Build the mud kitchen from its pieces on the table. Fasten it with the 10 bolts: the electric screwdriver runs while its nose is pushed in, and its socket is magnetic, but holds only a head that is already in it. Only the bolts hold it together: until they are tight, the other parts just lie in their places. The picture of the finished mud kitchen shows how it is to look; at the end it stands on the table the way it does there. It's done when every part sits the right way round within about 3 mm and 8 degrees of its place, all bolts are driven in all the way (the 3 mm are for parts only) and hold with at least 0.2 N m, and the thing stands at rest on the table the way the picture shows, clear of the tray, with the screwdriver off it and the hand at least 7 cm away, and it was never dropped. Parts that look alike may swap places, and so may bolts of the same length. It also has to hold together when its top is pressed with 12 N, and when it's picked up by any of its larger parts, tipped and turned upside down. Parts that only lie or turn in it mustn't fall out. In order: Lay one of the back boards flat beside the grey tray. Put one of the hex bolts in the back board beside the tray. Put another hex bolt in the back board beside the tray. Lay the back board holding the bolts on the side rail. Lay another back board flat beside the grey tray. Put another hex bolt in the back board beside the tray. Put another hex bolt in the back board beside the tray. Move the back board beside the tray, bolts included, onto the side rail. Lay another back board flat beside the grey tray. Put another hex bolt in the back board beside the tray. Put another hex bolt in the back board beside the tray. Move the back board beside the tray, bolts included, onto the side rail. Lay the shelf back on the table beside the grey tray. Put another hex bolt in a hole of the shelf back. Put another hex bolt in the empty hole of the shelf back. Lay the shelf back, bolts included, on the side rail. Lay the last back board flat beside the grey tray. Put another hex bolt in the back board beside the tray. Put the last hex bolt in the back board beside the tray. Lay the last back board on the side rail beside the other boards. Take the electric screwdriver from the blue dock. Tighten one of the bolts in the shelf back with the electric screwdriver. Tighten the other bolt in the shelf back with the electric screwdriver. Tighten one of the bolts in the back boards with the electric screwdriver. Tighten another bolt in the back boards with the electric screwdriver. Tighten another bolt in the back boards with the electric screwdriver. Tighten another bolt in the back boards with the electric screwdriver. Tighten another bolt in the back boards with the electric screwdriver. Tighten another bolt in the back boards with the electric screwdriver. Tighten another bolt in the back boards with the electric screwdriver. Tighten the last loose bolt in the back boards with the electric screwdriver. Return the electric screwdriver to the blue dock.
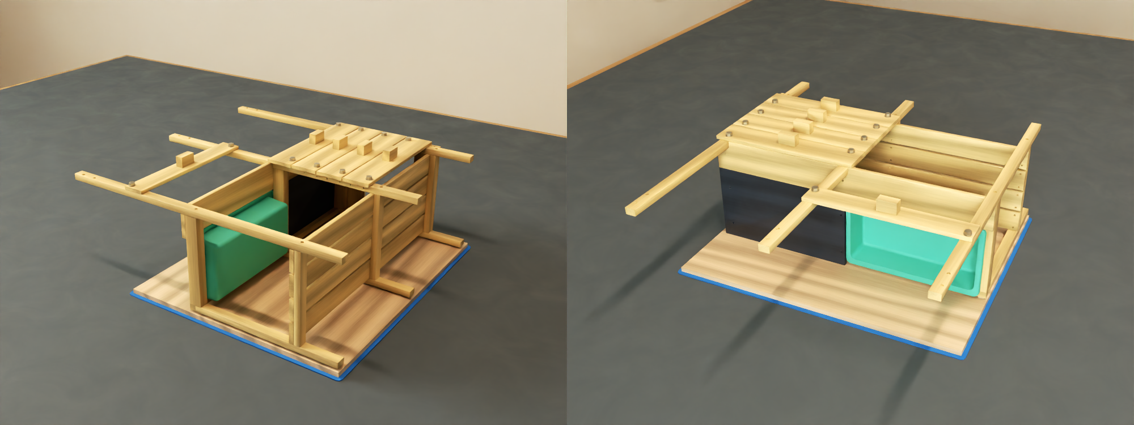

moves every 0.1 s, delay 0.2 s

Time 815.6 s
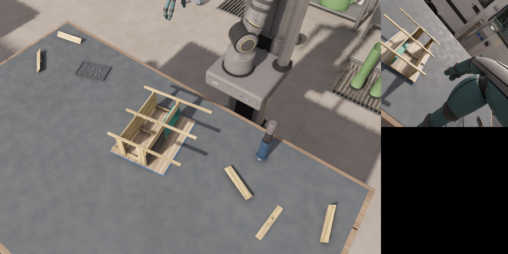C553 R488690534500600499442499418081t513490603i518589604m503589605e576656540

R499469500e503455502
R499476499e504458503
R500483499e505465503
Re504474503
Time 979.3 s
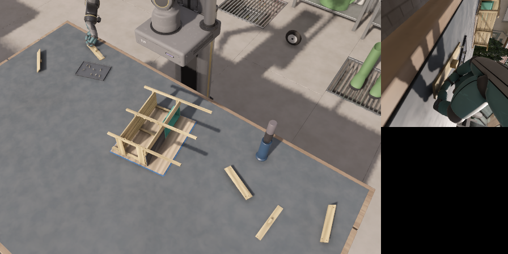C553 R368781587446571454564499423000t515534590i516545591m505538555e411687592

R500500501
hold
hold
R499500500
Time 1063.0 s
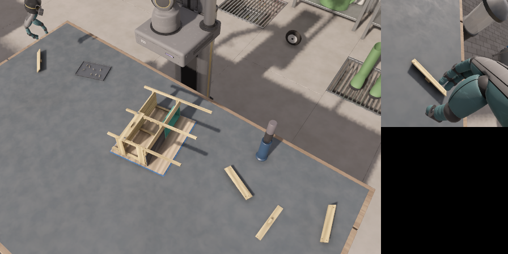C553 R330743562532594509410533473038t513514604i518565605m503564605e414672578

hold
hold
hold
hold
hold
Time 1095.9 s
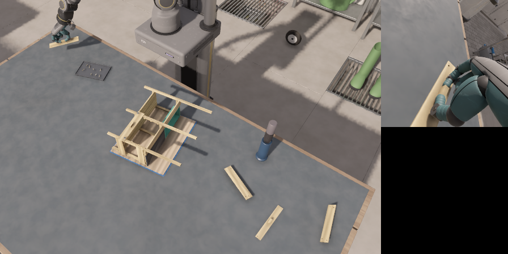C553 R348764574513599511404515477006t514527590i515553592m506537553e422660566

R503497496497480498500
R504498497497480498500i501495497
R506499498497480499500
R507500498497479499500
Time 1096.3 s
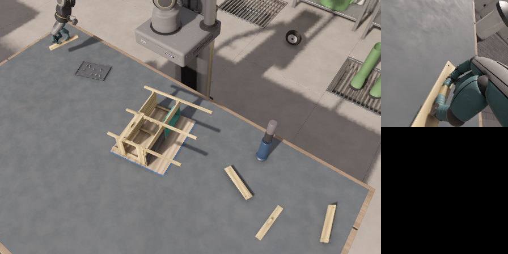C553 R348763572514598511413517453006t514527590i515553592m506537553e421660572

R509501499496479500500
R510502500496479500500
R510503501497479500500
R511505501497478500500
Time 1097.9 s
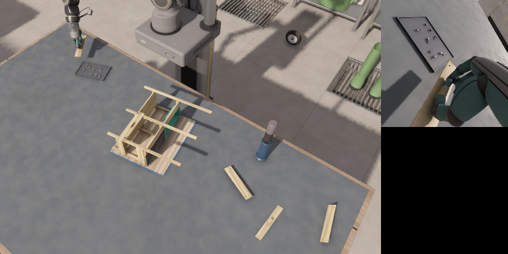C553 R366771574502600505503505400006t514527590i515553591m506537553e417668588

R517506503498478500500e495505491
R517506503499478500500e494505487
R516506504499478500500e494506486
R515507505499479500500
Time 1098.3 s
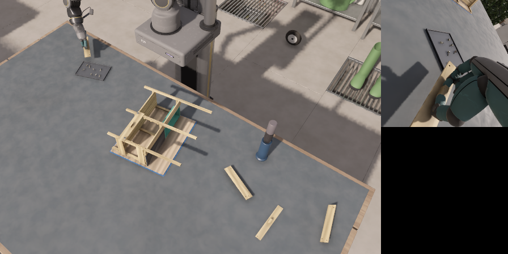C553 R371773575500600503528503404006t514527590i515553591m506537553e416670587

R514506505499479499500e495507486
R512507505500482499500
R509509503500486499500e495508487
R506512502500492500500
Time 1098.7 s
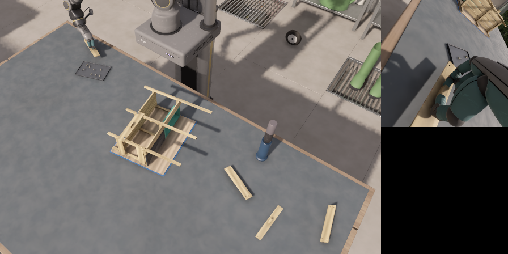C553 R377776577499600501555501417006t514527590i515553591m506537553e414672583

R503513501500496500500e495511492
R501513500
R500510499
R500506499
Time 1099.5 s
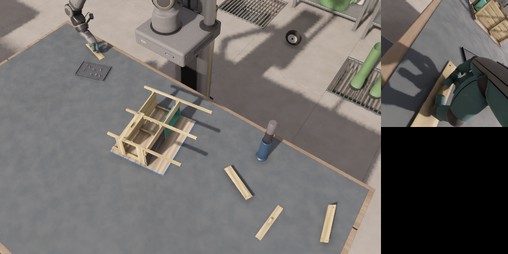C553 R379782578500600501564501423006t514527590i515553591m506537553e411678579

Rt500499500i500499500
Ri500501500
Rt500498500i500502500
R500500499t500498500i500503500
Rt500496501i500503500
Rt499495500i499504500m500499504
Rt500495500m500499506
Rm500499506
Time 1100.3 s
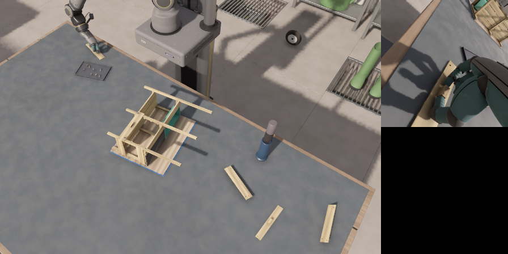C553 R380783578500600501564501423010t514524590i515556591m506537553e411678579

Rm500500505
R500497500m500500504
R500493500
R500487500
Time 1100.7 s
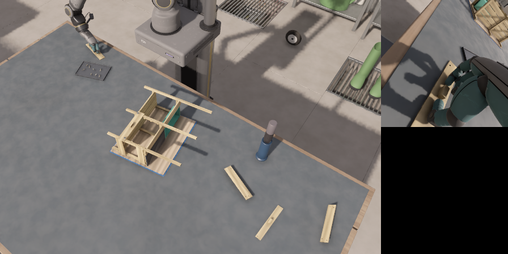C553 R380782578500600501564501423016t514519590i514559591m506536560e411678579

R500481499
R500480499
R500483500
R500489500
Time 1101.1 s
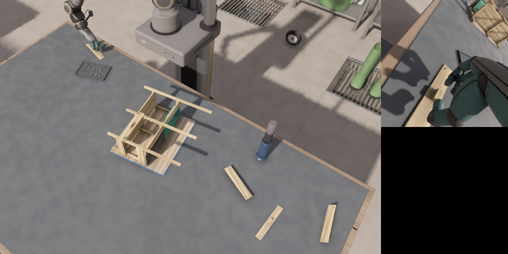C553 R380777578499600501564501423016t514519590i514559591m506536562e412675578

R500495500
hold
hold
hold
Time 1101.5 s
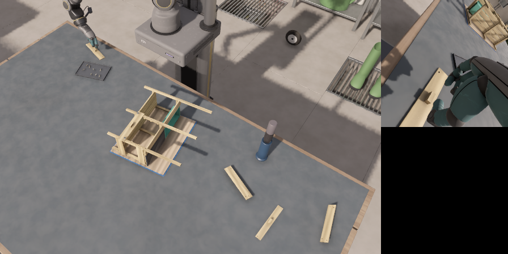C553 R379774578499600501564501423016t514519590i514559591m506536562e414672578

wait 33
R500499498
R500498492500499500500t500503500i500498500m500500499
R499498484499497501500t501506499i501495499m500500498
R499498472498495502500t501510497i502490496m500500497
R499499463497494502500t501510497i502491497m500500497
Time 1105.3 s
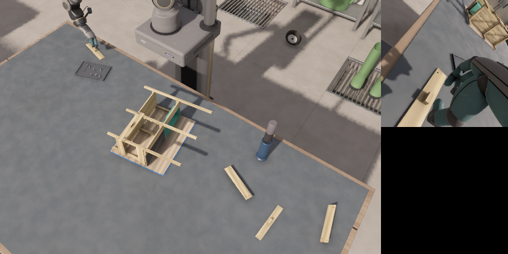C553 R380773577499600501564501423014t514520590i514558591m506536562e414672577

R500499456497494503500t501511496i502490496m500500497
R501499452497493503500t501507498i501494499m500500497
R501499451496493503500t501506498i501494499e503496485
R502499451496493503500t500503500i500498501m500500497
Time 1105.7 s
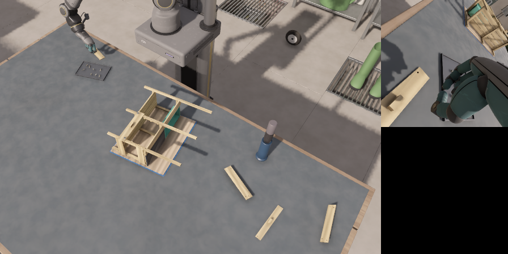C553 R380773563497600497570500428000t515532587i517547587m506536558e415670572

R504501451496494503500t499492504i498507505m500500505
R506503452496494503500i498507504
R507507456496494503500t499493503
R508509464497495503500
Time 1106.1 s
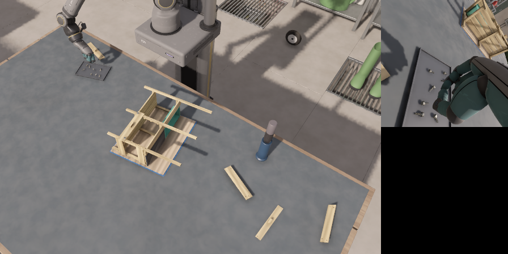C553 R381773547494600492575500434000t515534587i516546589m506536557e416669566

R509510477498497502500
R508510490m500500501
R506509498
R504507501
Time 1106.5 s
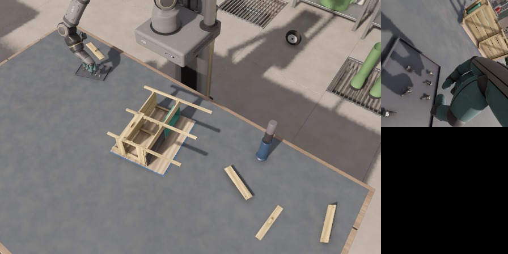C553 R384777533491599488579500439004t514527590i515552592m506536562e416670561

hold
hold
hold
hold
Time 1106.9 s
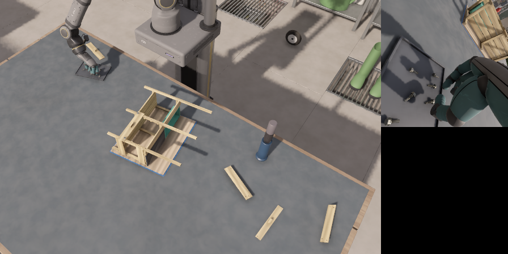C553 R386779533491599488579500439005t514527590i515552592m506536562e416671561

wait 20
R501500500
R503502501
R505504501
R507505502
R507506502
R505506502
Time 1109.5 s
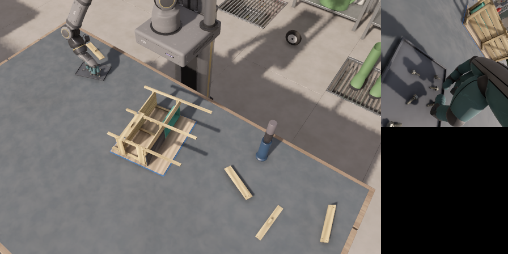C553 R387780533491599488579500439005t514527590i515552592m506536562e416671561

R502506501
R501505500500499500500
R500503500
R500502500
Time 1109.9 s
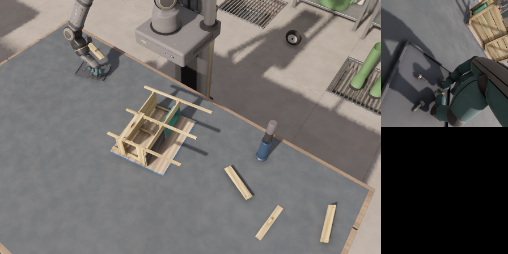C553 R388782534491599488579500439005t514527590i515552592m506536562e415672561

R500502500
Re498501504
Ri500501501
hold
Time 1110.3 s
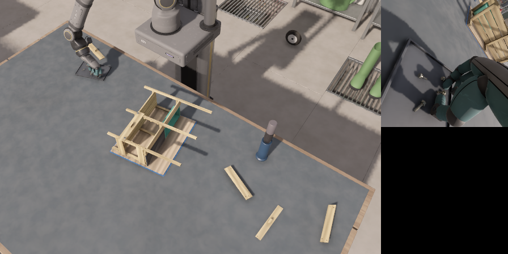C553 R389783534491599488580500440004t514527590i515551591m506536562e415672561

hold
hold
Rt501502500i500499501
Ri500499500
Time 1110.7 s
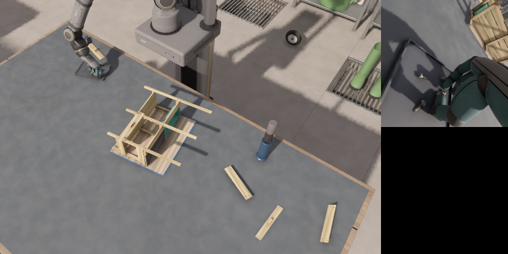C553 R389783534491599488580500440004t514527590i515552591m506536562e415672562

Rt500504499i500497499m500500498
Rt500506498i501495498m500500497
hold
Ri501496499m500500497
Rt500503499m500500497
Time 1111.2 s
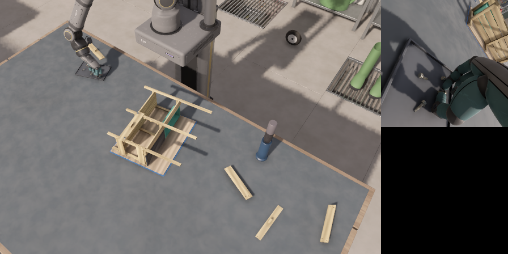C553 R389783534491599488580500440000t515531589i515549590m506536561e415672562

Ri500497500
Rt500502499i500497500m500500497
Rt500503499
Ri501497499m500500497
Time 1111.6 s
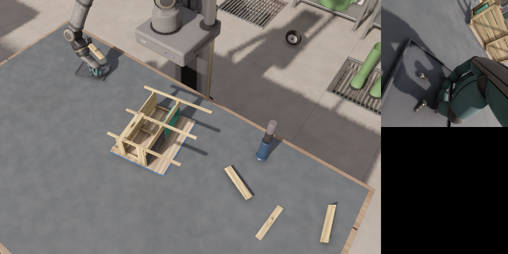C553 R389783534491599488580500440000t515534588i516546589m506536558e415673562

Rt501504499
Ri501496499m500501498
hold
hold
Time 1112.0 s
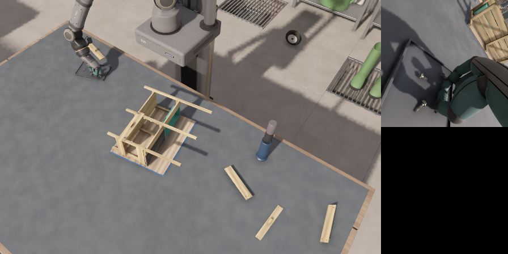C553 R389783534491599488580500440000t515534589i516545590m506536554e415672562

Rt500504498m500501499
Rt500505498i500496498
R500500500t500504498
R500496500t500503499i500497499
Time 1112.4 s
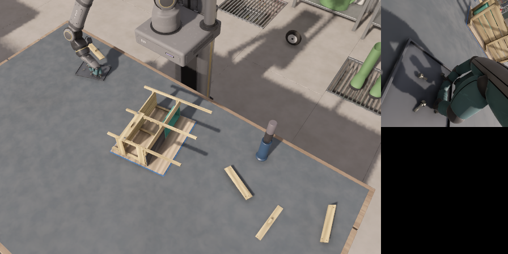C553 R389783534491599488580500440000t515534589i517545590m506537553e415672562

R500493499
R499491499t500502499i500498499m500500501
R499492500
R499495500
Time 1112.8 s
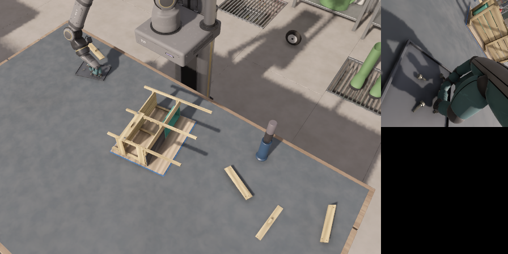C553 R389782534491599488580500440000t515534590i516545591m506538552e415671562

R500498500m500499501
hold
Rm500500502
hold
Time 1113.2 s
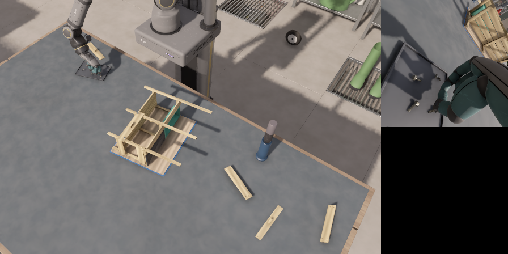C553 R388780534491599488580500440000t515534590i516545591m506537554e416670562

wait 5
Rt500502500
R499498502500502500500
R499496504501505499500
R497494509502510498500i501497498
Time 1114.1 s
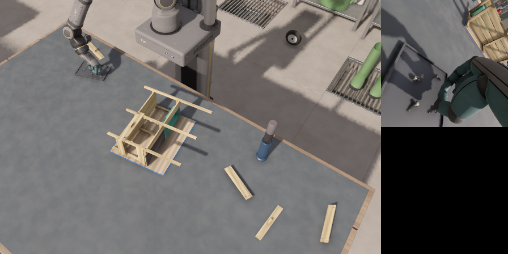C553 R388780534491599488580500440000t515534590i516545591m506538555e416670562

R495492512502515497500
R493493516503518497500
R493494517503520497500
R493497518503520497500m500499500
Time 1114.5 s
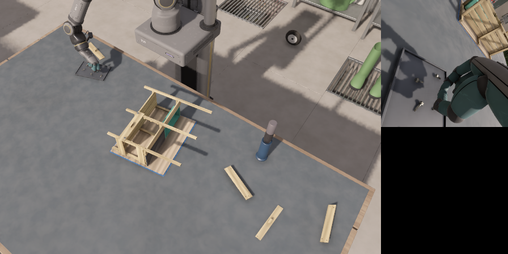C553 R387777537492599491570499429000t515534590i516545591m506538555e417668563

R493499518502520496500
R493500517502520496500
R494499518502520496500
R495500518502520496500
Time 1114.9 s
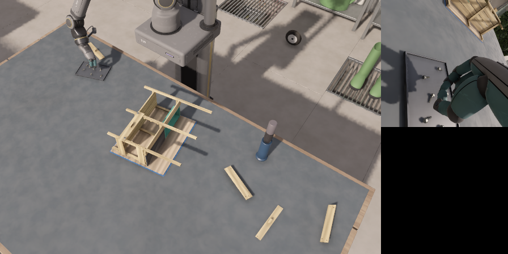C553 R384776544495600496550499413000t515534590i516545591m506537555e417666567

R495500519501520496500
R495501519501520496500e500499514
R496502520501520495500
R497504520501520495500i500497499
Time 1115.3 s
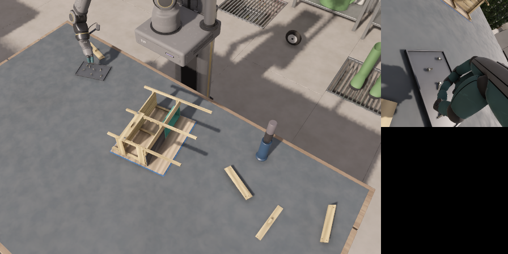C553 R382777551499600499526499404000t515534590i516545591m506537555e417665570

R497506520500520495500
R497507519500520496500t501503498
R497508517500518496500
R498509513500514497500
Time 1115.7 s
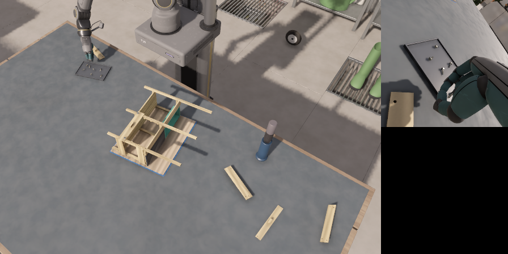C553 R381778559506600499501499400000t515534591i516545591m506537555e417666575

R498509508500509498500
R499509504500505499500
R500507501500502500500
R501505500
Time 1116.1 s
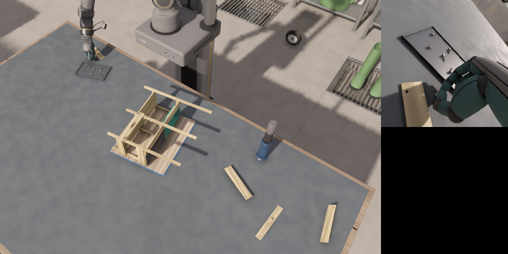C553 R381782563509600498484500401000t515534590i516545591m506537555e416668578

R501503499
hold
hold
Rt500502499
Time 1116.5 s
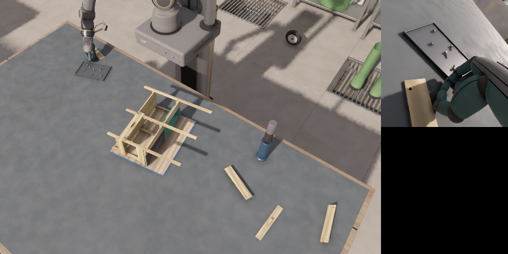C553 R381783564509600498483500401000t515534590i516545591m506537555e415669578

hold
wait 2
Rt500501499i500499499
Rt500501500i500499500
Rt500499500i500501500
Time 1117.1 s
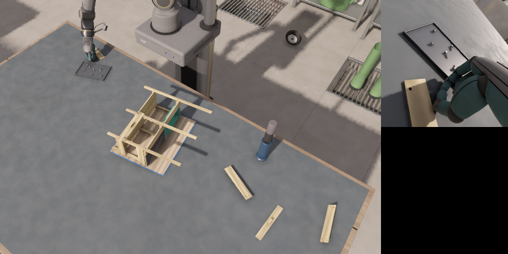C553 R381783564509600498483500401000t515534590i516545591m506537555e415669578

Rt500498500i500502500
Rt500497500i500503500
Rt500497500i500504500m500500502
Rt500497500m500500504
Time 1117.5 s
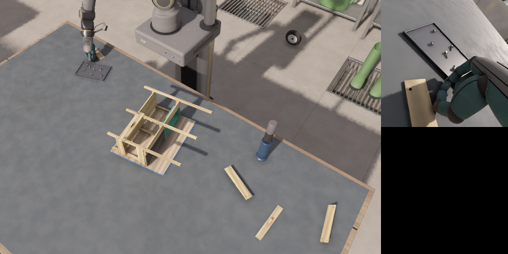C553 R381783564509600498483500401000t515533590i516546591m506537555e415669578

Rm500500505
R499499500i499501500m500500505
R497499500
R496499500
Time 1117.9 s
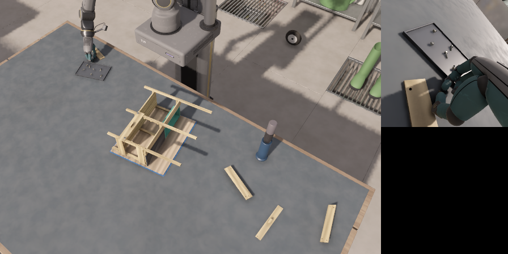C553 R381783564509600498483500401001t515530590i516549591m506537559e415669578

hold
R499501499
R500502499i500500501
R501502499
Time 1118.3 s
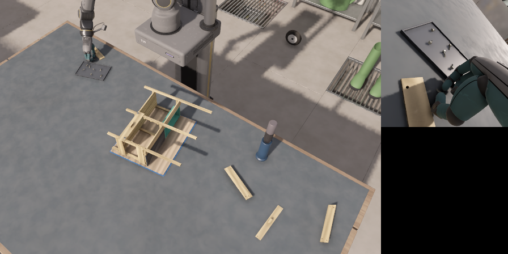C553 R380783564509600498483500401001t515529590i515550591m506537562e415670578

R500502499i500501501
hold
hold
Rt499500500i499502501
Ri499503501
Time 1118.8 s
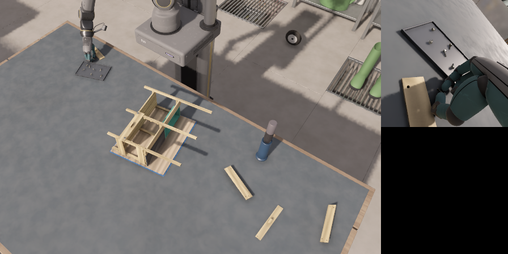C553 R380784564509600498483499401001t515529590i515549591m506537562e415670578

hold
R500502499
hold
Rt500500501
Ri499503502
Rt500499501i499504502
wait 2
Rt500501500i500500501
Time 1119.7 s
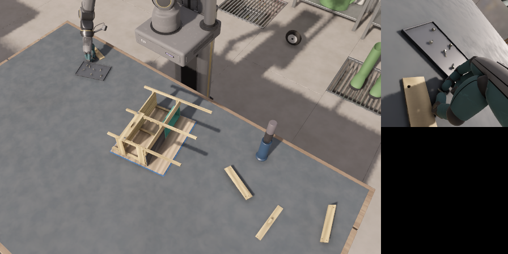C553 R380784564509600498483499401001t515530590i515549591m506537562e415670578

Rt500503499i500497499m500500499
Rt501505498i501495498m500500497
Rt501506498i501495498
Rt500502499i500498499m500500497
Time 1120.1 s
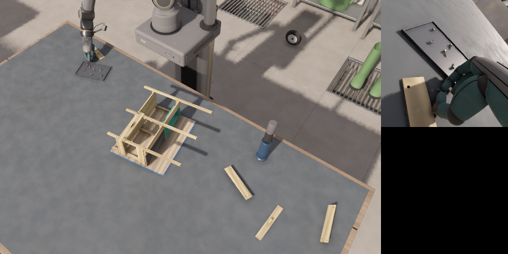C553 R380784564509600498483499401000t515531590i515547591m506537561e415670578

R500501500t500501500i500499500m500500497
Rt500502499i500498499
Rt500503499i500497499m500500497
hold
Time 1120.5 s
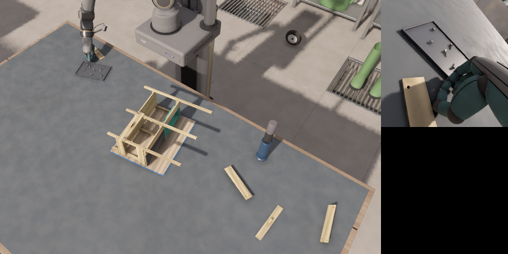C553 R380784563509600498483500401000t515533589i516545590m506537557e414670578

Rt500503499m500500498
Rm500500498
Rt500501500i500498500m500501499
Rm500500501
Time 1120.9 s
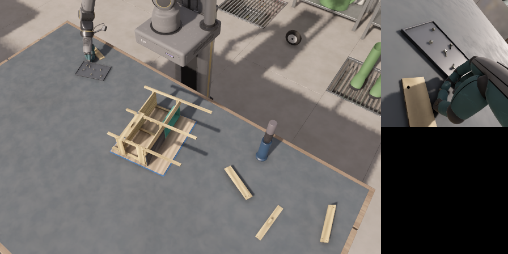C553 R380784563509600498483500401000t515534589i516545590m506537555e414670578

hold
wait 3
R500500500
R500497500
R501495500
